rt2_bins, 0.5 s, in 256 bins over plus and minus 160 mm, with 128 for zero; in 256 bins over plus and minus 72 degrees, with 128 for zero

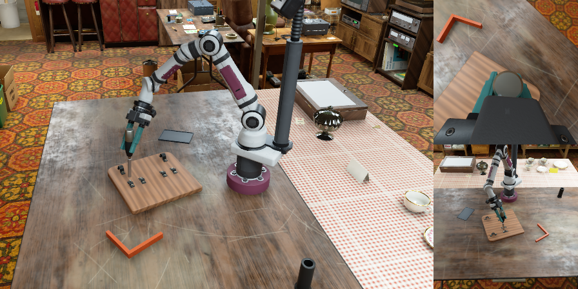R 272 -362 174, 59 -1 -81, 0 -100 1, 32. Camera 1142 506 932, -74 -42 -52, -51 86 3

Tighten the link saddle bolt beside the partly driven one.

0 111 129 117 127 112 128 255
